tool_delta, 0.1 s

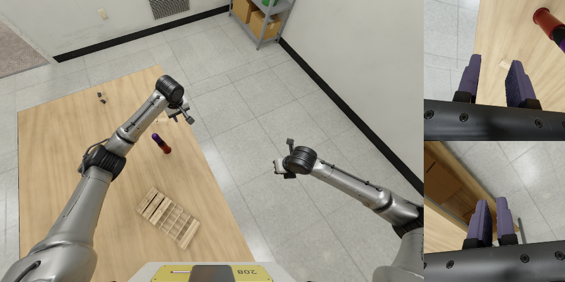R 299 665 126, 0 100 1, 100 0 0, 10. L -147 592 356, -1 100 0, -87 -1 -49, 34. Base. Head 0 69. Camera 1612, 0 93 37, 100 0 0

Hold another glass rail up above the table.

R500501500500500500500 L501499500500500499500 B542521457
